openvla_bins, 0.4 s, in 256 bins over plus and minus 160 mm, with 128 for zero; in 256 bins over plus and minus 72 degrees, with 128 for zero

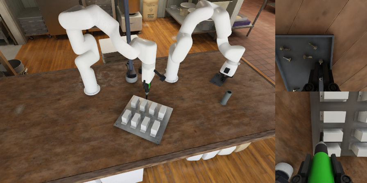R 62 -46 977, 1 70 71, -42 65 -63, 34. L 714 -110 1283, -4 73 68, 73 49 -48, 6. Camera 1624, 0 -70 -71

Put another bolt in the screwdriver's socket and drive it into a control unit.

128 130 129 128 128 128 0 128 128 128 128 129 129 4
